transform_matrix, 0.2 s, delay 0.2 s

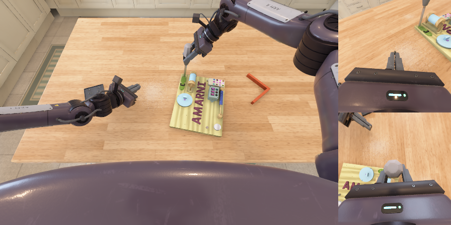R 659 -77 146, 0 60 -80, 100 0 0, 34. L 548 148 68, 75 -45 -48, -58 -79 -18, 2. Base. Head 0 62. Camera 119 1 632, 47 0 -88, 0 -100 0
right matrix: -0.001 1.000 0.003 0.659 0.800 -0.001 0.601 -0.077 0.601 0.002 -0.800 0.146; gripper: 0.034
left matrix: 0.300 -0.585 0.754 0.548 -0.418 -0.791 -0.447 0.148 0.858 -0.181 -0.481 0.068; gripper: 0.002
base: 0.000 0.000 0.000
head: -0.001 1.082

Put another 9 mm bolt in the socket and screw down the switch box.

right matrix: 0.002 1.000 0.002 0.658 0.804 -0.003 0.595 -0.078 0.595 0.001 -0.804 0.140; gripper: 0.024
left matrix: 0.048 -0.505 0.862 0.544 -0.070 -0.862 -0.501 0.071 0.996 -0.036 -0.077 0.078; gripper: 0.000
head: 0.000 1.080
